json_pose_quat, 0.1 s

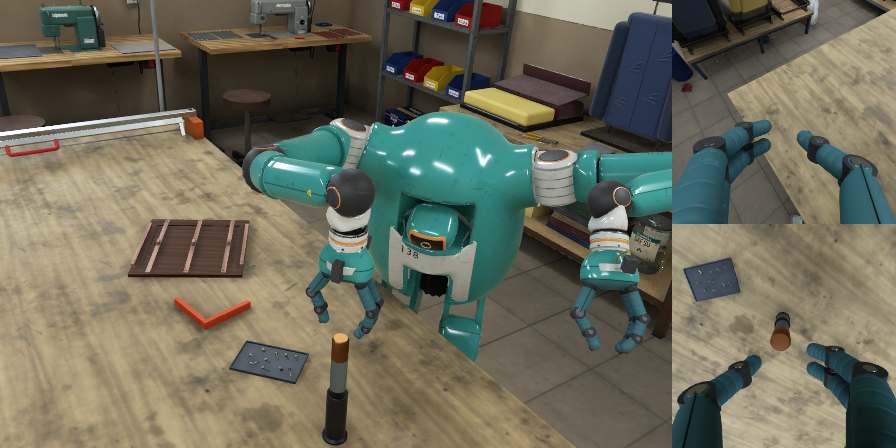R 569 -84 276, 0 0 -100, 9 100 0, 49, tips 0 -34 146, 12 33 147, -12 33 147. L 480 337 285, 63 13 -77, 21 -98 0, 28, tips 0 23 146, 12 -22 147, -12 -22 147. Base. Camera 1364 127 890, -85 -25 -47, -30 95 5
{"right": {"position": [0.569, -0.084, 0.276], "rotation": [0.001, -0.047, -0.999, 0.002], "gripper": 0.049, "thumb": [0.000, -0.034, 0.146], "index": [0.012, 0.033, 0.147], "middle": [-0.012, 0.033, 0.147]}, "left": {"position": [0.480, 0.337, 0.285], "rotation": [0.036, -0.934, -0.097, -0.341], "gripper": 0.028, "thumb": [0.000, 0.023, 0.146], "index": [0.012, -0.022, 0.147], "middle": [-0.012, -0.022, 0.147]}, "base": [0.000, 0.000, 0.000]}

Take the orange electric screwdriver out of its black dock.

{"right": {"position": [0.568, -0.084, 0.275], "gripper": 0.050, "thumb": [0.000, -0.033, 0.146], "index": [0.012, 0.032, 0.147], "middle": [-0.012, 0.032, 0.147]}}
